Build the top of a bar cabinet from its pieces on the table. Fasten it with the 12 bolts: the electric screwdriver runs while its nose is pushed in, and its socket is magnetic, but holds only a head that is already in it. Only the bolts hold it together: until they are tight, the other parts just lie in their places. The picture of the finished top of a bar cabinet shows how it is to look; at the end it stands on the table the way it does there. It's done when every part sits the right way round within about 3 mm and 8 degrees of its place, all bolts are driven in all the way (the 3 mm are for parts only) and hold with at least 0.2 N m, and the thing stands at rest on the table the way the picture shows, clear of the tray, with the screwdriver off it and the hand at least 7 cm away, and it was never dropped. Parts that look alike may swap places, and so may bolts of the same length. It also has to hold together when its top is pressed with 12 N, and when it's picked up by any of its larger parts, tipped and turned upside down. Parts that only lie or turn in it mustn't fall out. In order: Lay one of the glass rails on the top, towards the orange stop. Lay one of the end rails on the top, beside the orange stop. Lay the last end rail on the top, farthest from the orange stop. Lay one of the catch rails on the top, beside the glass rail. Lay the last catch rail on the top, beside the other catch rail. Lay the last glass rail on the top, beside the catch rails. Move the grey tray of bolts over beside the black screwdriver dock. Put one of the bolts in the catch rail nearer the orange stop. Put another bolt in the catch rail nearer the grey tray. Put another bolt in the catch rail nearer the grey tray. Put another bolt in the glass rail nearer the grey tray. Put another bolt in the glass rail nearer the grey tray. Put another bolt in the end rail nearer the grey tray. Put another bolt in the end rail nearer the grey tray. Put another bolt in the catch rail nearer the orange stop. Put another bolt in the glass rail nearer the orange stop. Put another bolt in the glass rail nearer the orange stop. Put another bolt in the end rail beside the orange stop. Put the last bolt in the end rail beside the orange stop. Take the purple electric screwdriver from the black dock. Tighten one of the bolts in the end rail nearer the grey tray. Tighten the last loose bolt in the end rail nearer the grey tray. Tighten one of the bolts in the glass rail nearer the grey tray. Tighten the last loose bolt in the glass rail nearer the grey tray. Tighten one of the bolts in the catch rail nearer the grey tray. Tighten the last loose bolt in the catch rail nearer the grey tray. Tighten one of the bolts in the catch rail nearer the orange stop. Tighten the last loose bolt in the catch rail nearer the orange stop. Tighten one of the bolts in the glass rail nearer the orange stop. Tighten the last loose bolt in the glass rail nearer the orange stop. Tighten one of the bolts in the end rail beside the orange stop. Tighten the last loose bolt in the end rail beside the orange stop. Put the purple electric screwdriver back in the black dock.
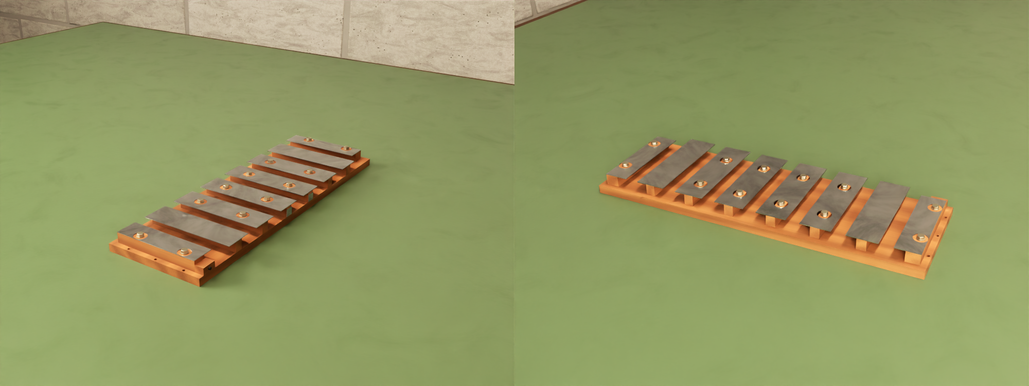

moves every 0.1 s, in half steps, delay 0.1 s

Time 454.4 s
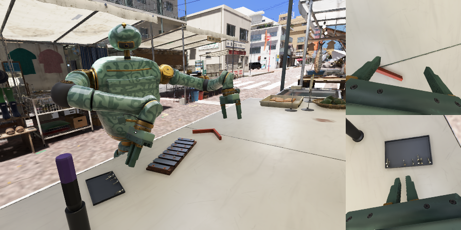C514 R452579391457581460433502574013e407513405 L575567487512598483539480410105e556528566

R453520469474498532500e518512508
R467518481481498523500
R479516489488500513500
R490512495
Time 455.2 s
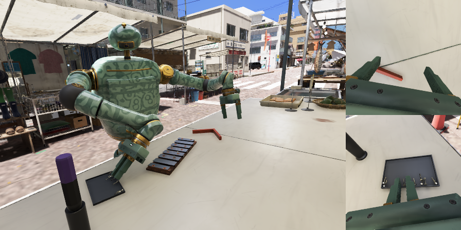C514 R443584385444564448432500574013e410516406 L575567487512598483539480410105e556528566

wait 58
R500504500
R502506499500498500500
R502508499
R502508499500498500500
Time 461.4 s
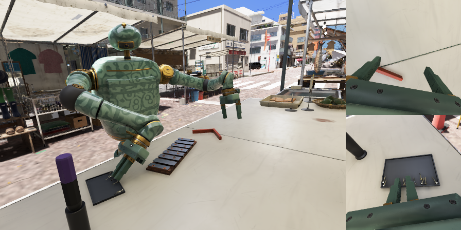C514 R444585385444564448432500573013e410517406 L575567487512598483539480410105e556528566

R500506500
R499504503
hold
hold
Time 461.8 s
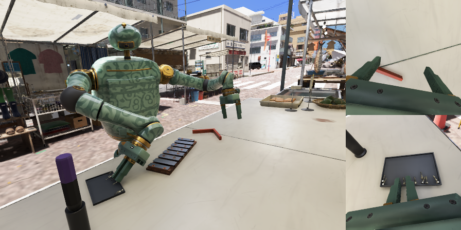C514 R444586385444564447431500573013e411518407 L575567487512598483539480410105e556528566

R500500500
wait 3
R497500499
R497500499500500500493
hold
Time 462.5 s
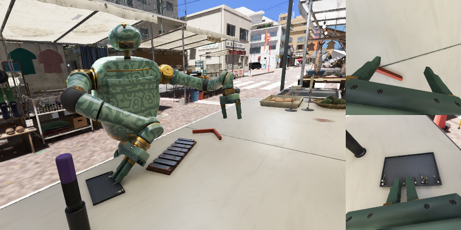C514 R444587385444564447431500573013e410518407 L575567487512598483539480410105e556528566

hold
hold
R497500499500502500500
R500498500500500500500
